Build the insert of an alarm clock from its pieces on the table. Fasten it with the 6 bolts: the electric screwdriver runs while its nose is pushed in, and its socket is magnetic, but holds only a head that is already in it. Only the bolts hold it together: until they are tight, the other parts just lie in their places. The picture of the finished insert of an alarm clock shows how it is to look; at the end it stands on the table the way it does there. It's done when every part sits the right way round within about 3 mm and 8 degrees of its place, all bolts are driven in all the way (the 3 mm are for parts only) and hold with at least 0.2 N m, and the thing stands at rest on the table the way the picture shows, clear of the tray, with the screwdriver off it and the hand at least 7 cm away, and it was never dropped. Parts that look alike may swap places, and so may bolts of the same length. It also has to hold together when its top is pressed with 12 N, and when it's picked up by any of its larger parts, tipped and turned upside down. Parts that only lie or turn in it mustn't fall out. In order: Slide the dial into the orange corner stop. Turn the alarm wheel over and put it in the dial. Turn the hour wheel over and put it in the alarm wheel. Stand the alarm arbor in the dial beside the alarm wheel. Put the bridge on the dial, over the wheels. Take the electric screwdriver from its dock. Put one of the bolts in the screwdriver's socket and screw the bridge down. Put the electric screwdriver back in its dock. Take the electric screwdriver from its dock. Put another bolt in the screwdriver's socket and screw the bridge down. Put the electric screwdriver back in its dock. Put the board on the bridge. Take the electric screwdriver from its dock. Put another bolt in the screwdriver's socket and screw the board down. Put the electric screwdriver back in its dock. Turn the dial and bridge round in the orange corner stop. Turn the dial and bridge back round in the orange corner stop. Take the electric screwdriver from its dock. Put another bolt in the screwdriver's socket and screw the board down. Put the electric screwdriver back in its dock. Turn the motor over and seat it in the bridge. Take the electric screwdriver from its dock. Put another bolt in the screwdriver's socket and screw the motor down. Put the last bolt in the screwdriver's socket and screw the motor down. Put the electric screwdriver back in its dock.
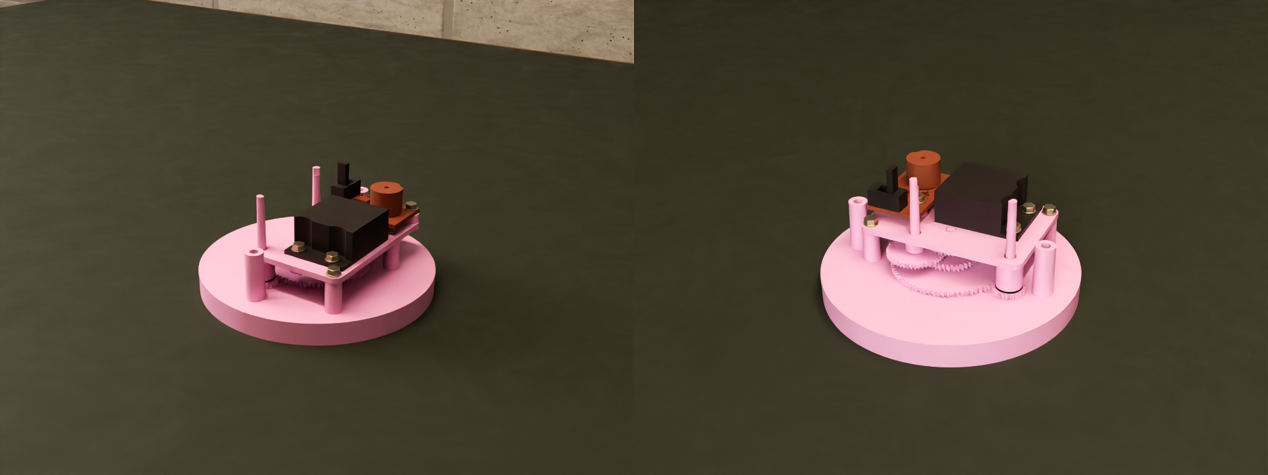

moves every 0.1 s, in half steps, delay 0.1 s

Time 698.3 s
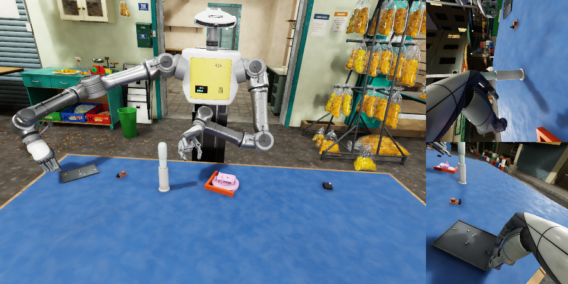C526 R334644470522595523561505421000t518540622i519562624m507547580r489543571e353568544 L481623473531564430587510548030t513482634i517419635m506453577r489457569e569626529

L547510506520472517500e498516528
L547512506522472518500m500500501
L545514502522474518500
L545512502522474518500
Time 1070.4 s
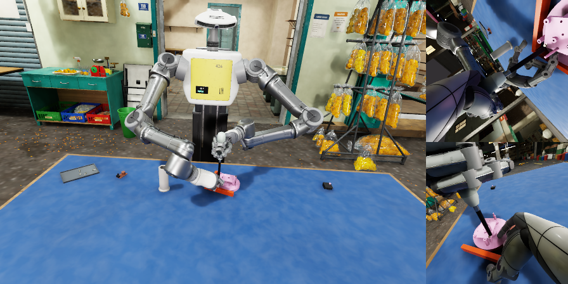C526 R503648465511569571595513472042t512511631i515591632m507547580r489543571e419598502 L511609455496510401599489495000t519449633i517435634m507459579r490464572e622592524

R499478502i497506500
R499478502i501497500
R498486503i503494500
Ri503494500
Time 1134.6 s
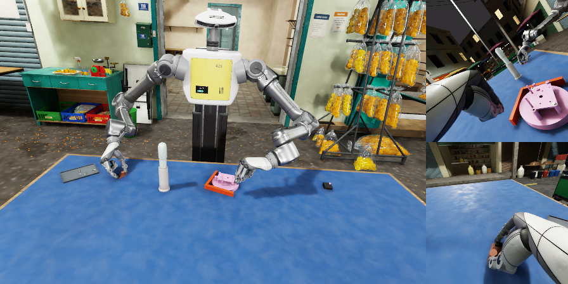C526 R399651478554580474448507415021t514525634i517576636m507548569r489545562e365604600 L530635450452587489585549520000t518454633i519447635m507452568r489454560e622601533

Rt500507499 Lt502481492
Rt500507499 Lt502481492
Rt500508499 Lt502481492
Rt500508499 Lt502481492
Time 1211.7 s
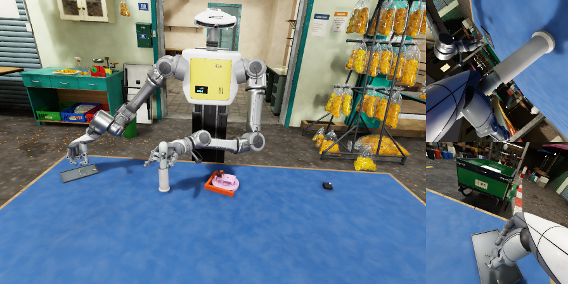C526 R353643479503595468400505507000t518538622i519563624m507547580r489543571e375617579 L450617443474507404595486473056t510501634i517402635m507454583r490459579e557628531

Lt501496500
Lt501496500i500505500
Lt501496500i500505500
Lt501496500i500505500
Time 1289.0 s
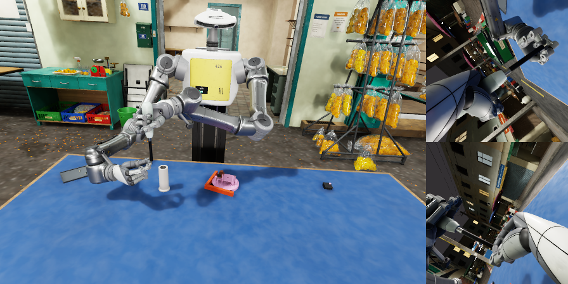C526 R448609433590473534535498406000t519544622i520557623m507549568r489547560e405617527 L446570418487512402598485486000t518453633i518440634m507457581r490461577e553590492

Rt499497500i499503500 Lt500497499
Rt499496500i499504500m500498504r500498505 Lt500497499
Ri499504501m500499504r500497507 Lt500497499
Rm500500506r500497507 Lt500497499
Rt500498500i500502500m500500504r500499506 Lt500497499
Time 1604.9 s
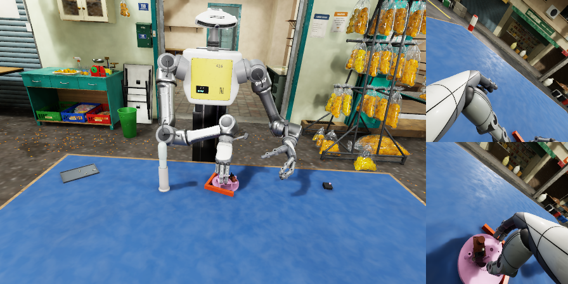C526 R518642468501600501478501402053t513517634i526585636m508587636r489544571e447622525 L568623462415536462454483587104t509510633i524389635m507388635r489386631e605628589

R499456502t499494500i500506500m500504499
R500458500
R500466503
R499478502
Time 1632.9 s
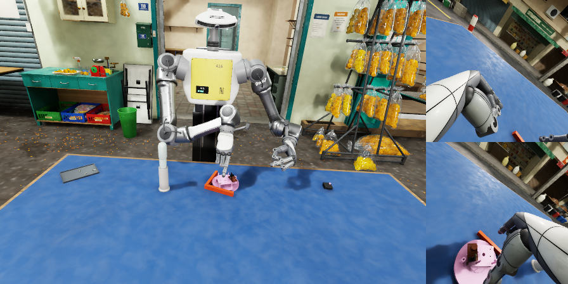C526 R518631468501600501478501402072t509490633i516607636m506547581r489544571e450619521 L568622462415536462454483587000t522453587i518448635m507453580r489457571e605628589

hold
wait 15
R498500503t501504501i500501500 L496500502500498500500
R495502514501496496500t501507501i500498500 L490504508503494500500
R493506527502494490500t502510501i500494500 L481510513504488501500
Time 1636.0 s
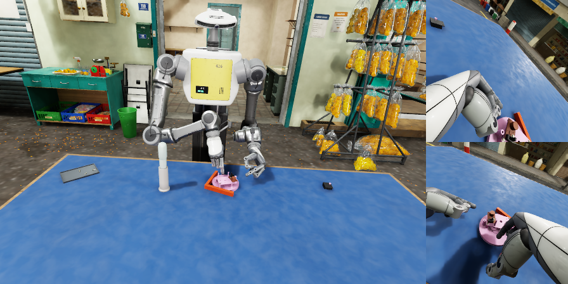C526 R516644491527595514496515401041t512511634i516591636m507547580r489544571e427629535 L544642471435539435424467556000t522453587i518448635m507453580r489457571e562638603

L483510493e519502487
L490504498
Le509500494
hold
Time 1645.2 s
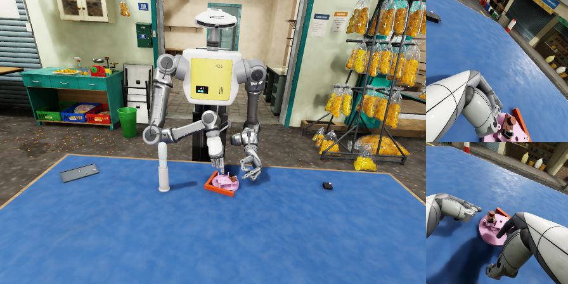C526 R516644491527595514496515401043t512511634i516591636m507547580r489544571e427628535 L541645470435539435424467556000t522453587i518448635m507453580r489457571e566638601

L483502496e514502488
L483502496e509502487
L486502495e511500488
Le518500488
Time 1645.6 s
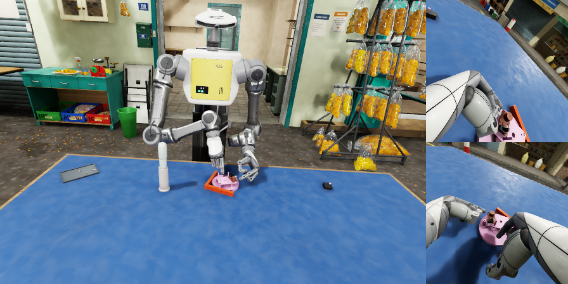C526 R516644491527595514496515401043t512511634i516591636m507547580r489544571e427629535 L537645468435539435424467556000t522453587i518448635m507453580r489457571e568639599

hold
L499498502
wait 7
R499500502
R499502502
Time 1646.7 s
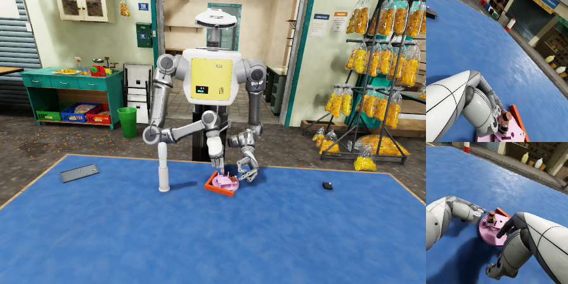C526 R516644491527595514496515401043t512511634i516591636m507547580r489544571e427629535 L537646468435539435424467556000t522453587i518448635m507453580r489457571e570639597

R498506503
R498512503
R498516503
R499514502
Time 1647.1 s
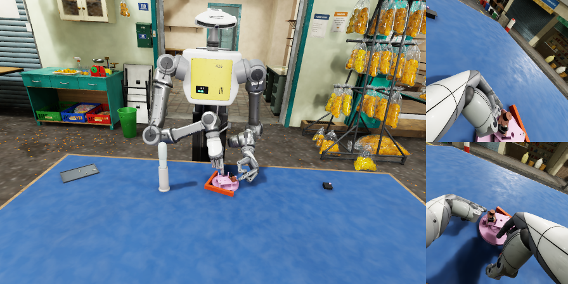C526 R516645491527595514496515401043t512511634i516591636m507547580r489544571e426629536 L537646468435539435424467556000t522453587i518448635m507453580r489457571e570639597

R499512502
R498514503
R498518503e492500501
R499520502i500502500
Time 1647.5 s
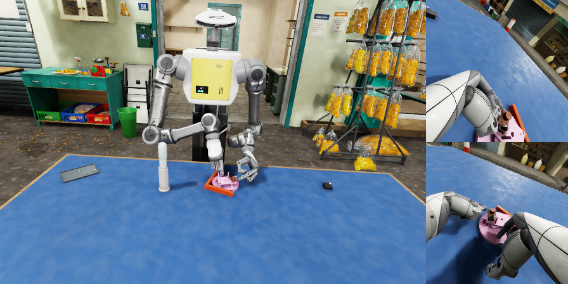C526 R516647491528595512496514401042t512511634i517591636m507547580r489544571e426629537 L537645468435539435424467556000t522453587i518448635m507453580r489457571e570638597

R499522502
Ri499503500
Ri499504500
Ri499505500
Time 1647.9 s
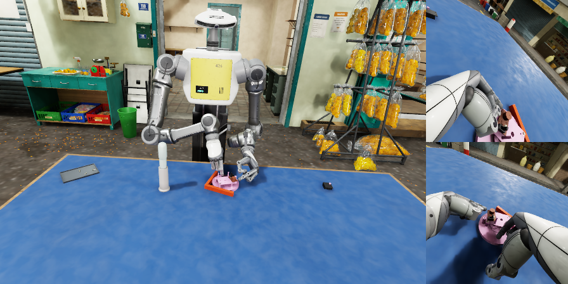C526 R516647490528595510496512401042t512510634i517589635m507547580r489544571e425629537 L537645468435539435424467556000t522453587i518448635m507453580r489457571e570638597

hold
Ri499506500
hold
Ri498507501
hold
Ri498507501
Ri499508500
hold
Ri499509500
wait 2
Ri499510500
hold
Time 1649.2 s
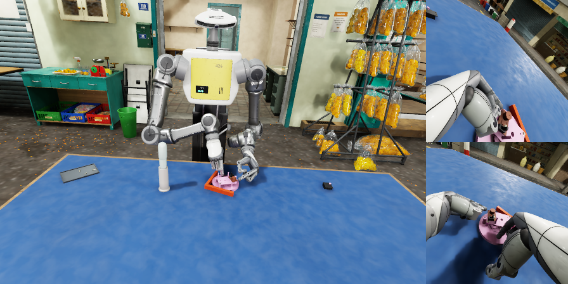C526 R516647491528595510497512401042t512510634i516590636m507547580r489544571e425629537 L537645468435539435424467556000t522453587i518448635m507453580r489457571e570639597

hold
Ri499511500
hold
Ri499511499
hold
Ri499512499
hold
hold
Ri498512500
hold
Ri498513500
hold
Ri499513499
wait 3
Ri499514499
Ri499514498
hold
Ri499514498
hold
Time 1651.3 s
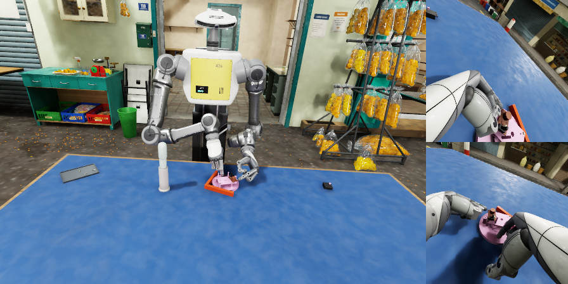C526 R516647491528595510497512401043t512510634i516591635m507547580r489544571e425629537 L537645468435539435424467556000t522453587i518448635m507453580r489457571e570639597

Ri499514499
hold
hold
hold
hold
Ri499514500
hold
hold
R498520499i499515499
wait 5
Ri498516499
hold
hold
Ri499516498
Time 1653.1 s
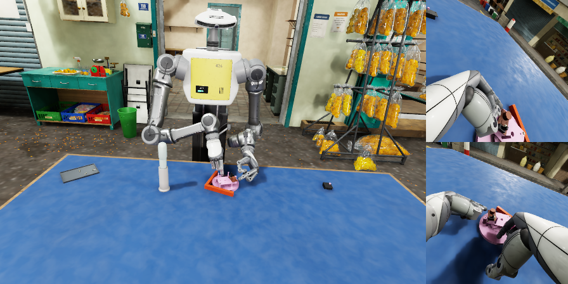C526 R516647491528595510497512401043t512510634i516591636m507547580r489544571e425629537 L537645468435539435424467556000t522453587i518448635m507453580r489457571e570639597

hold
hold
Ri499517498
hold
hold
Ri499517497
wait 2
Ri499516498
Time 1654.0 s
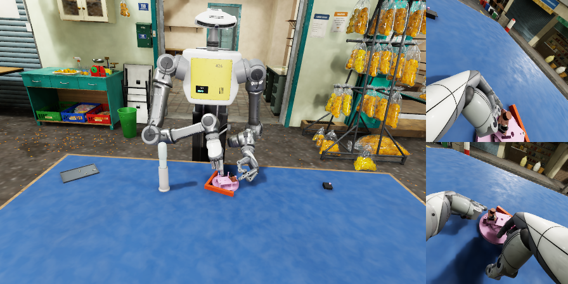C526 R516647491528595510497512401043t512510634i516592635m507547580r489544571e425629537 L537645468435539435424467556000t522453587i518448635m507453580r489457571e570639597

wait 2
Ri499514499
Ri499513500
Ri499512500
Ri499511500
Ri499510499
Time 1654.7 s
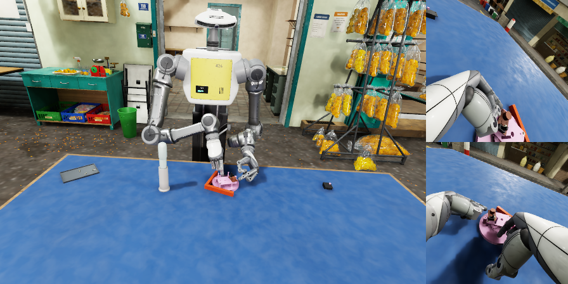C526 R516647491528595510497512401045t512510634i516595635m507547580r489544571e425629537 L537645468435539435424467556000t522453587i518448635m507453580r489457571e570639597

hold
Ri499509499
hold
Ri499508499
hold
hold
Ri499507500
hold
Ri498506500
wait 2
Ri499505500 L500502497e513498495
hold
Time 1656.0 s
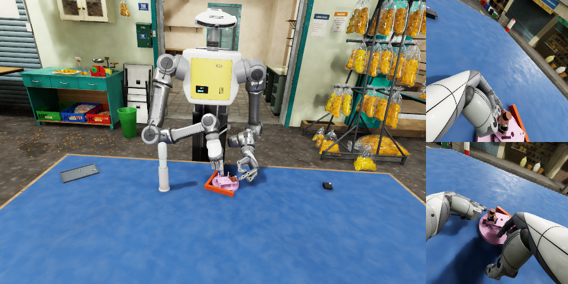C526 R516647491528595510497511401044t512510634i516594635m507547580r489544571e425629537 L537645468435539435424467556000t522453587i518448635m507453580r489457571e570639597

L500502497e522498493
Ri499505500 L498502499
Ri499504500 L498502499e513500495
L498502499
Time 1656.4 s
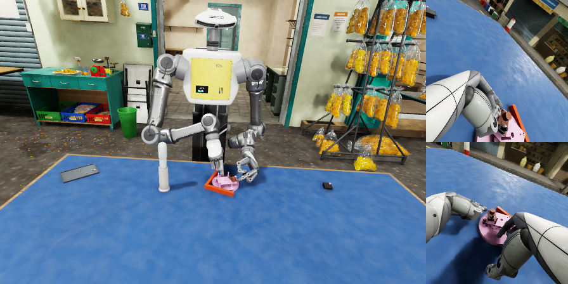C526 R516647491528595510497511401044t512510634i516593635m507547580r489544571e425629537 L537646468435539435424467556000t522453587i518448635m507453580r489457571e573638596

L498502499
Ri498503500
L498500499
hold
hold
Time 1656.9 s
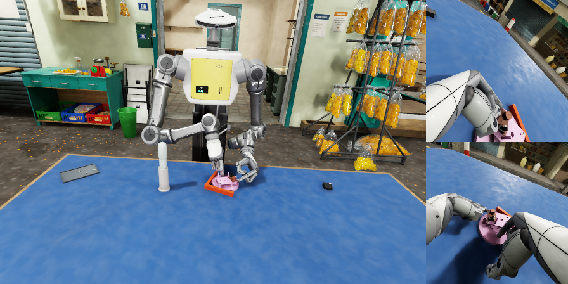C526 R516647490528595510497511401044t512510634i516593635m507547580r489544571e425629537 L536646467435539435424467556000t522453587i518448635m507453580r489457571e574638595

Ri499502500
Li500501500
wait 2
Ri499502501
hold
Ri499501501
Li500501500
hold
Ri499501500
hold
Li500499500
Li500498501
Ri499501500
Lt500499500
Li499498501
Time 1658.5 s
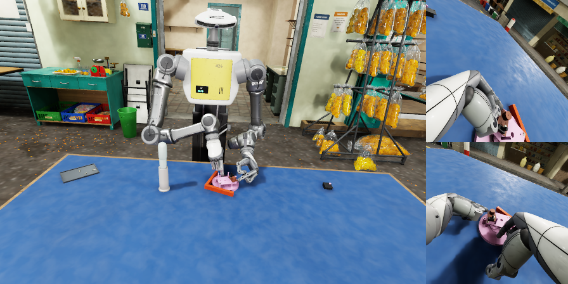C526 R516647490528596510497511401043t512510634i516592635m507547580r489544571e425629537 L536646467435539435424467556000t522452587i519449634m507453580r489457571e574638595

Li499498501
Ri499500500
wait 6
Ri499499501
hold
hold
Li499498501
hold
hold
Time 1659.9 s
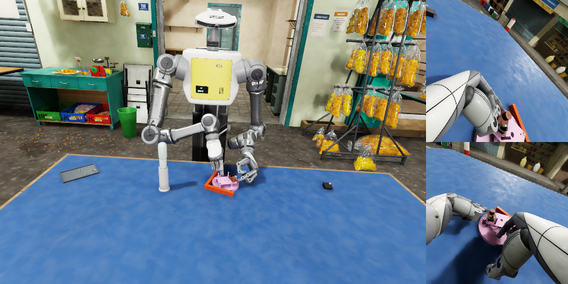C526 R516647490528596510497511401043t512510634i516592636m507547580r489544571e425629537 L536646467435539435424467556000t523452587i518448635m507453580r489457571e574638595

Ri498499500
Li500501500
hold
hold
Li500501500
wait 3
Li500501500
Ri499498501
hold
hold
Ri499498500
hold
Li500499500
hold
hold
Ri500498500
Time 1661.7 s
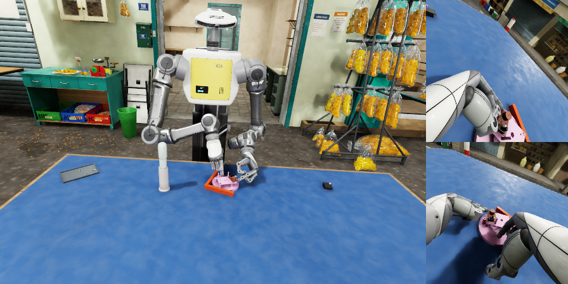C526 R516647490528596510497511401043t512510634i516592635m507547580r489544571e425629537 L536646467435539435424467556000t522452587i519450634m507453580r489457571e574638595

Li499497501
hold
Li499497501
Li499497501
hold
Ri499498501
hold
Li500501500
Li500502499
R498520506i498497500
Li500502499
Li500498501
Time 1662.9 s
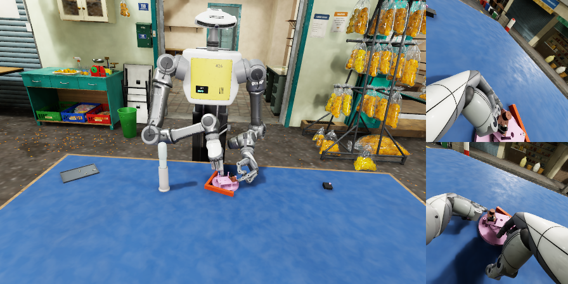C526 R516647490528595510497511401043t512510634i516592635m507547580r489544571e425629537 L537646467435539435424467556000t523452587i519449634m507453580r489457571e574638595

hold
hold
Li500502499
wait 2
Li500501500
Ri499497501 Li500501500
hold
Li500501500
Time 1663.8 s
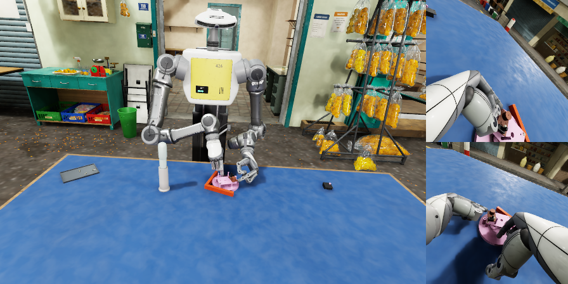C526 R516647490528595510497511401043t512510634i516592635m507547580r489544571e425629537 L536646467435539435424467556000t523452587i519448635m507453580r489457571e574638595

Li500499500
L499500502i500499500
L499498502
L498498503
Ri499497500 L498498503
L499498502
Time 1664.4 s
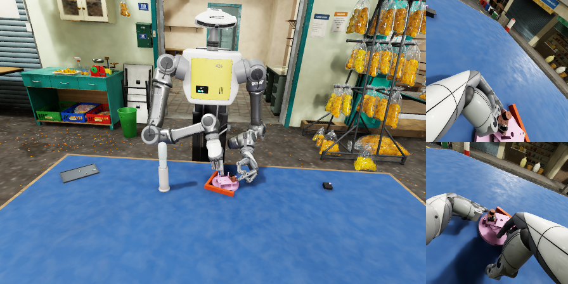C526 R516647490528596510497511401043t512510634i516592636m507547580r489544571e425629537 L536646467435539435424467556000t522452587i519450634m507453580r489457571e574638595

hold
hold
Li500498501
hold
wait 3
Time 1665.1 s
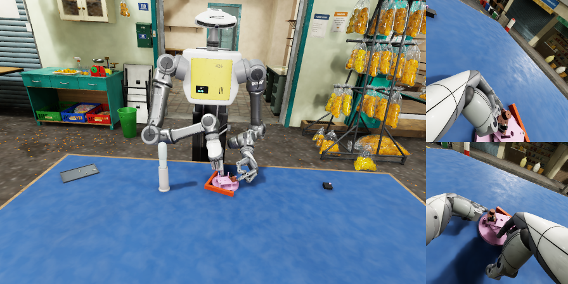C526 R516647490528595510497511401043t512510634i516592635m507547580r489544571e425629537 L536646468435539435424467556000t523452587i519449634m507453580r489457571e574638595

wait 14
Ri498496500
hold
hold
hold
hold
Ri499496500
hold
hold
hold
hold
Ri499496501
hold
hold
hold
hold
hold
hold
hold
hold
hold
hold
hold
L500502500
hold
hold
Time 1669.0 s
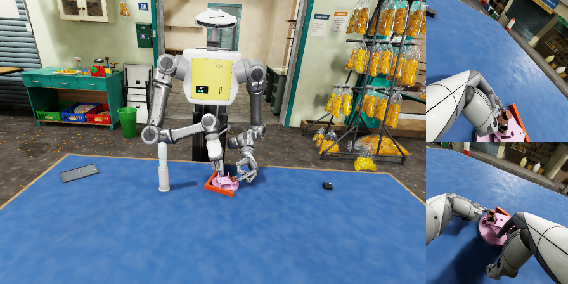C526 R516647490528595510497511401043t512510634i516592635m507547580r489544571e425629537 L536646468435539435424467556000t523452587i519449634m507453580r489457571e574638595

L499502502i499500500
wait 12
Li500499500
hold
hold
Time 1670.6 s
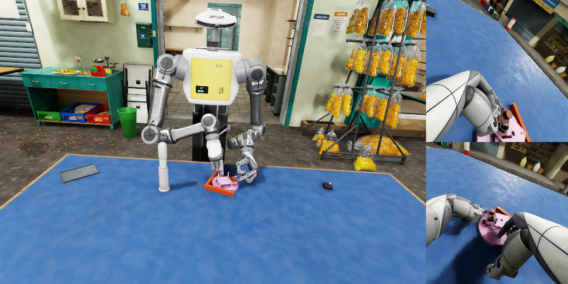C526 R516647490528595510497511401043t512510634i516592635m507547580r489544571e425629537 L536647468435539435424467556000t523452587i519449634m507453580r489457571e574638596

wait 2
Li499497501
hold
Li499496501
hold
Li500499500
hold
Li500497501
Li499497501
Li499497501
hold
Li500499500
Li500501500
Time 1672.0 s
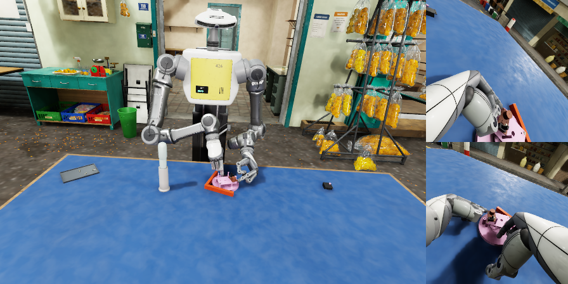C526 R516647490528595510497511401043t512510634i516592635m507547580r489544571e425629537 L536647468435539435424467556000t523452587i519448634m507453580r489457571e574638596

hold
hold
hold
Ri499496500
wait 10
Ri499496501 L498498499
hold
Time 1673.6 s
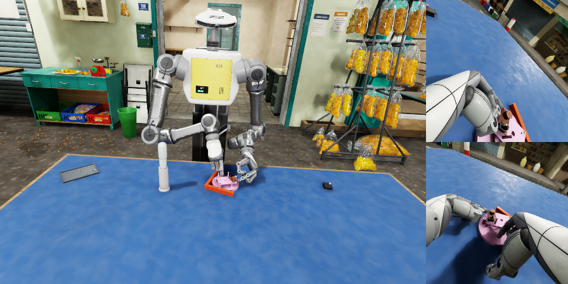C526 R516647490528595510497511401043t512510634i516592635m507547580r489544571e425629537 L536647468435539435424467556000t523452587i519448635m507453580r489457571e574638596

Li500501500
L500498500
hold
hold
Li500499500
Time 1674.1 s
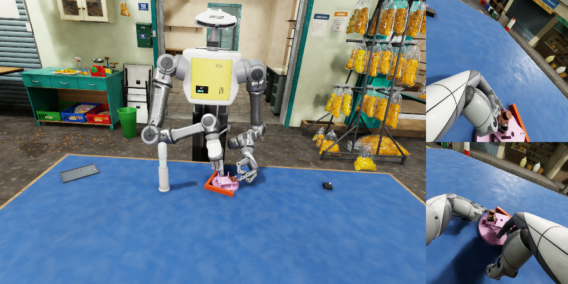C526 R516647490528596510497511401043t512510634i516592636m507547580r489544571e425629537 L536647467435539435424467556000t523452587i519450634m507453580r489457571e574638595

hold
hold
hold
Li499497501
Ri499496500
Li499497501
Li499497501
hold
hold
hold
Li500501500
hold
Li500502500
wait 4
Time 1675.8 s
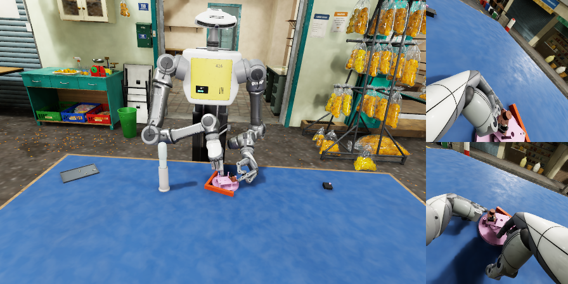C526 R516647490528595510497511401043t512510634i516592635m507547580r489544571e425629537 L536647467435539435424467556000t523452587i519449634m507453580r489457571e574638595

hold
hold
hold
hold
Ri498496500
hold
Li500499500
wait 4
Ri499496501 Li499497501
hold
Li499496501
hold
hold
Li499496501
Li499495501
hold
Ri499496500
Li499495502
Li499494502
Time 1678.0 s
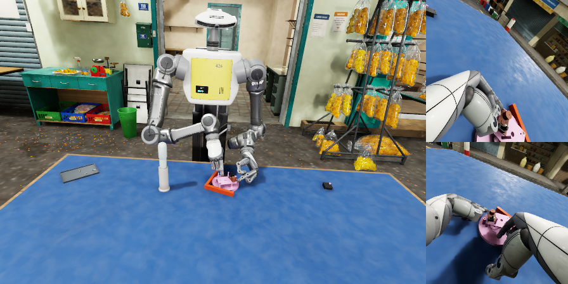C526 R516647490528596510497511401043t512510634i516592636m507547580r489544571e425629537 L536647467435539435424467556000t523452587i519449634m507453580r489457571e574638595

Li499496501
Li500502499
Li501504499
Ri499497500
hold
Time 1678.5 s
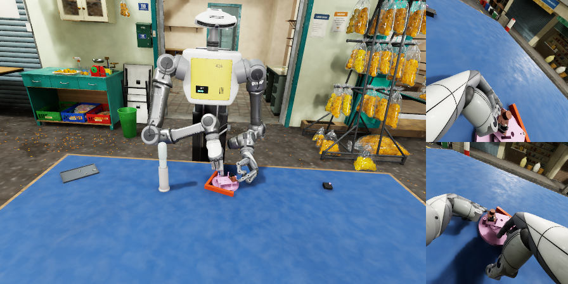C526 R516647490528595510497511401043t512510634i516591635m507547580r489544571e425629537 L536647467435539435424467556000t523452587i518446635m507453580r489457571e574638595

Li500502499
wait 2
Li500502500
Li500501500
Li500502499
Li499500500
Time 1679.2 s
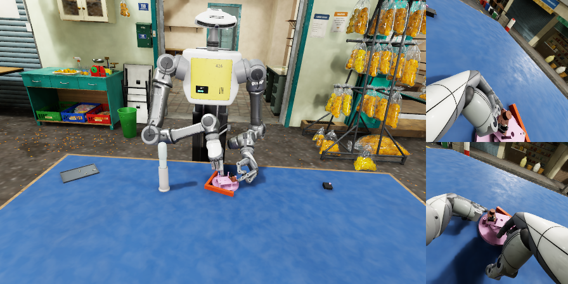C526 R516647490528595510497511401043t512510634i516592635m507547580r489544571e425629537 L536647467435539435424467556000t523452587i519449634m507453580r489457571e574638595

Li500499500
Ri499496501
hold
hold
hold
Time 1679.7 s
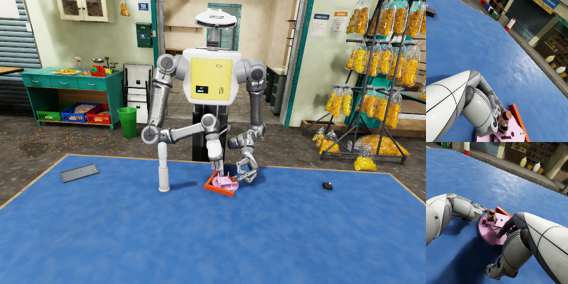C526 R516647490528596510497511401043t512510634i516592636m507547580r489544571e425629537 L536647467435539435424467556000t522452587i519450634m507453580r489457571e574638595

hold
Li499497501
hold
Li499497501
Li499497501
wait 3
Ri499496500
Li500501500
hold
hold
Ri499497500
Li500501500
L498500499
L497500498
L497500498i500501500
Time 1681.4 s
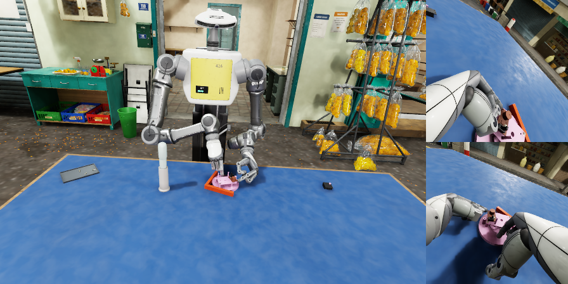C526 R516647490528596510497511401043t512510634i516592635m507547580r489544571e425629537 L536647467435539435424467556000t523452587i519448635m507453580r489457571e574638595

L494500498
hold
Ri499496501 L494498498
hold
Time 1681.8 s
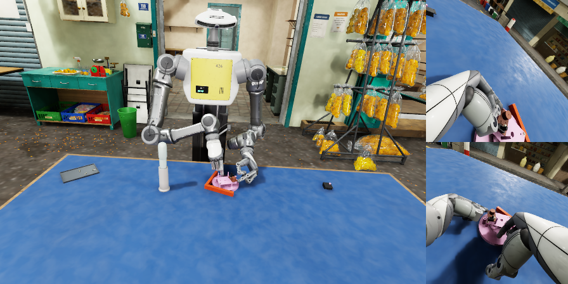C526 R516647490528596510497511401043t512510634i516592635m507547580r489544571e425629537 L536647467435539435424467556000t523452587i518447635m507453580r489457571e573638595

hold
hold
L496500499i500503499
hold
hold
hold
Li501504499
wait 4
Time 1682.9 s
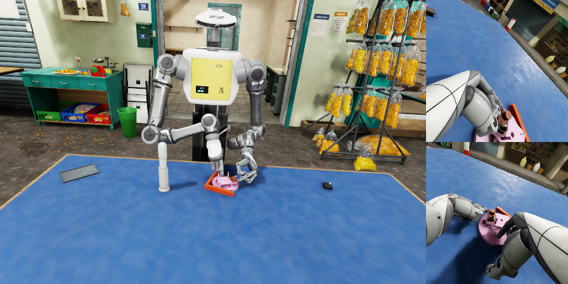C526 R516647490528596510497511401043t512510634i516592636m507547580r489544571e425629537 L536647467435539435424467556000t523452587i519449634m507453580r489457571e573638595

hold
Li500501500
L494498498
hold
Li500502499
hold
Li500504499
Li500501500
hold
Li500504499
